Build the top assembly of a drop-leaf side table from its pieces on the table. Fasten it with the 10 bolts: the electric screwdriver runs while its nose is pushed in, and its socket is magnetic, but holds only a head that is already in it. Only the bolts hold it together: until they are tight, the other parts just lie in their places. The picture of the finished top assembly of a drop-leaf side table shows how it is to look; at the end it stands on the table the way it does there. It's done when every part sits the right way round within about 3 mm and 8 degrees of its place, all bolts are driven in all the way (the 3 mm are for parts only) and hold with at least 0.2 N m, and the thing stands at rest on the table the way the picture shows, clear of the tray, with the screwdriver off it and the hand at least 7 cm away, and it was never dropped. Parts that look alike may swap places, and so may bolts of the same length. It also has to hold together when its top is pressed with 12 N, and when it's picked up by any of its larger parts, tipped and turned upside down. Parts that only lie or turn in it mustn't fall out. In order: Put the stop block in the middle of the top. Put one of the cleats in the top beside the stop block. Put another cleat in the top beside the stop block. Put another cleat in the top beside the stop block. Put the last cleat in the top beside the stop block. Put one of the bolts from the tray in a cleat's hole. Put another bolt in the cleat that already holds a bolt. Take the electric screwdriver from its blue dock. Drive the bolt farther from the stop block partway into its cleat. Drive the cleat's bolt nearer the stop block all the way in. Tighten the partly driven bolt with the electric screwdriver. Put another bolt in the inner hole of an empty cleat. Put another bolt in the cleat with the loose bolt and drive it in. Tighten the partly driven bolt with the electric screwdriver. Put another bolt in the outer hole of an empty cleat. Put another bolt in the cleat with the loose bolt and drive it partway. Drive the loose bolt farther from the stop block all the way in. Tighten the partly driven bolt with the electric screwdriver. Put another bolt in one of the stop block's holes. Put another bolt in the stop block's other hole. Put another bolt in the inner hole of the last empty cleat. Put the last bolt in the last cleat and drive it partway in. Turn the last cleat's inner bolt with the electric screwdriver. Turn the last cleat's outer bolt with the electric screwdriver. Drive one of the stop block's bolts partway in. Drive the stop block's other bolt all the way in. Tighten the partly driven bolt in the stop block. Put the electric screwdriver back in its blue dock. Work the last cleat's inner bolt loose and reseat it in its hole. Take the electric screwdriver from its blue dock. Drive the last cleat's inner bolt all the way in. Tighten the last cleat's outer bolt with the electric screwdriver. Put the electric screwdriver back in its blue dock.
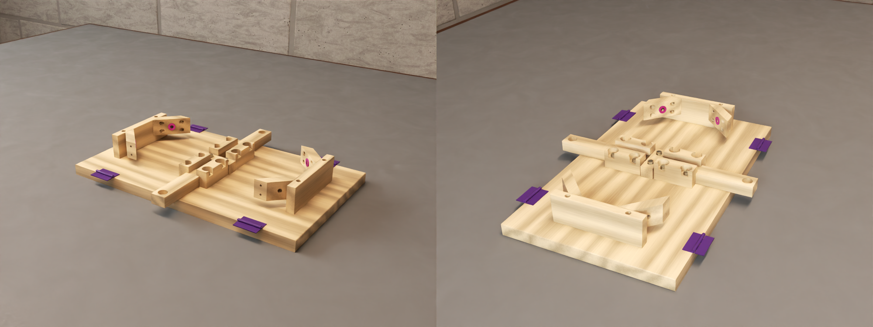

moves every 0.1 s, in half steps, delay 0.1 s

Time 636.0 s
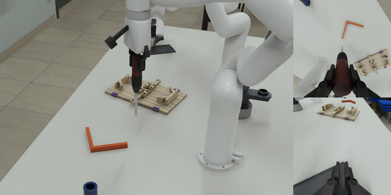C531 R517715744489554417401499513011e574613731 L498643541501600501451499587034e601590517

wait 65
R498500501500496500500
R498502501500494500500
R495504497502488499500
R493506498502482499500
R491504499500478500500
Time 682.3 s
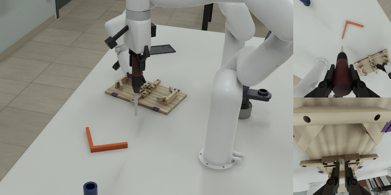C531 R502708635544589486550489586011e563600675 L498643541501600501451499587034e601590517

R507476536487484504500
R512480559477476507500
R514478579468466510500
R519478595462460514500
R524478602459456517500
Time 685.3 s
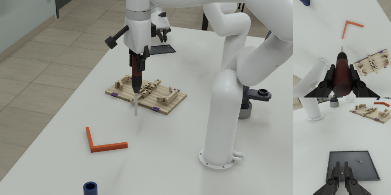C531 R533713762524554420404500471011e575628743 L498643541501600501451499587034e601590517

R500508500
hold
R500500500
hold
hold
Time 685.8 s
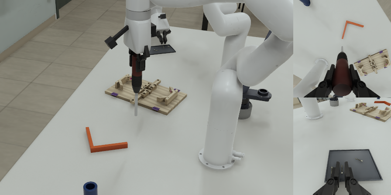C531 R533714762524555420404500471011e575628743 L498643541501600501451499587034e601590517

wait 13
R500502500
R500504500
R500510500
R500514500
R499518498
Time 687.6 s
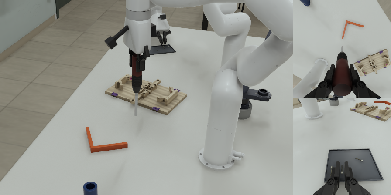C531 R533716762524554420404500471011e575629743 L498643541501600501451499587034e601590517

R499518498
R499514498
R502508499
R500504500
R500502500500502500494
R500502500500502500494
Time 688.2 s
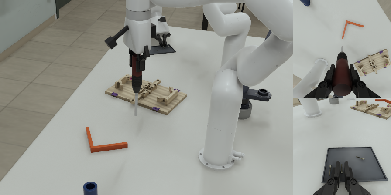C531 R533718762524554420404500471011e574631743 L498643541501600501451499587034e601590517

R500502500500500500494
hold
hold
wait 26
R502496499
R502486499
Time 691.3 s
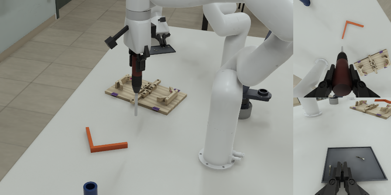C531 R533718762524554419404500472006e574631743 L498643541501600501451499587034e601590517

R501466502
R498452501501500502500
R494454494503500503500
R488460481506498505500
R472468463511496509500
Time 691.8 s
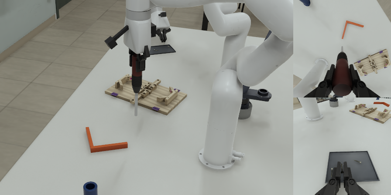C531 R532709761523556420404499472006e576623741 L498643541501600501451499587034e601590517

R458470446519496513500
R449470430524494518500
R447472418529492518500
R447474410532490521500
R449476403532490523500
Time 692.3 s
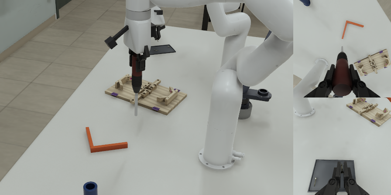C531 R521702745519572434406493466006e579602724 L498643541501600501451499587034e601590517

R453478404532490523500
R452480402530490522500
R454478399530488522500
R461482401530488522500
R465482396531488524500
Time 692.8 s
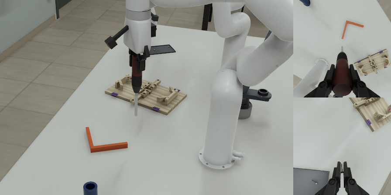C531 R508697719508590457413486453006e588589702 L498643541501600501451499587034e601590517

R470486390531486524500
R478490396530486522500
R483494394527486521500
R489494392527486521500
R494498389527486521500
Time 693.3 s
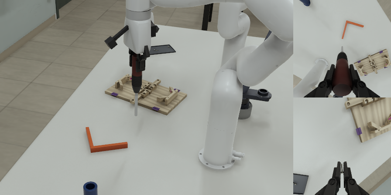C531 R502694689492599485423484438006e598584685 L498643541501600501451499587034e601590517

R501502382526484521500
R508508384525486519500
R514510384523486520500
R517510388523486520500
R522514390521484519500
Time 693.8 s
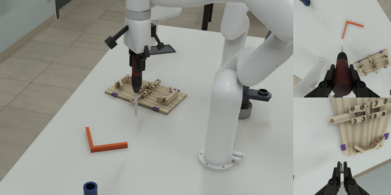C531 R504696659476597505435487425006e605583676 L498643541501600501451499587034e601590517

R525516392520484517500
R531522398517486515500
R533520399517486515500
R532518416515490514500
R527516433510492512500
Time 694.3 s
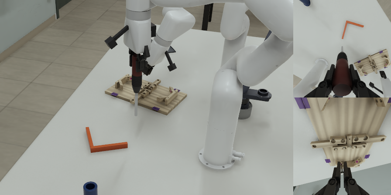C531 R511700634461591516446492416006e599584677 L498643541501600501451499587034e601590517

R521520454507494508500
R509520476504496505500e448510523
R505528490
R499528498
R502522499
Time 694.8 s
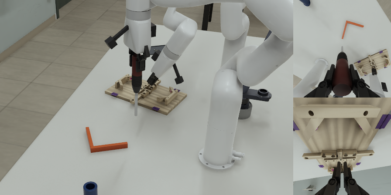C531 R514706627457588518449493414006e586587682 L498643541501600501451499587034e601590517

R499512503
hold
hold
hold
hold
hold
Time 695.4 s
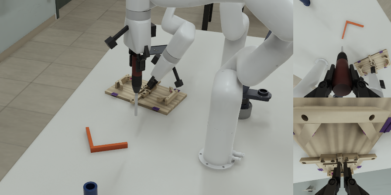C531 R514708627457588518449493414006e584588683 L498643541501600501451499587034e601590517

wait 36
R500502500
R500504500
R502508499
R502510499
R504512499
R504512499
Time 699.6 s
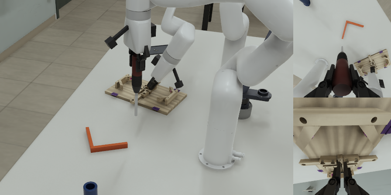C531 R514710627457588518449493414006e582588683 L498643541501600501451499587034e601590517

R502510499
R501508502
R500506500
R500506500
R499506503
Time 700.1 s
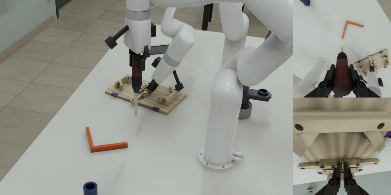C531 R515712627456588518450493414006e580589684 L498643541501600501451499587034e601590517

R500500500500500500500
R501502502
hold
hold
hold
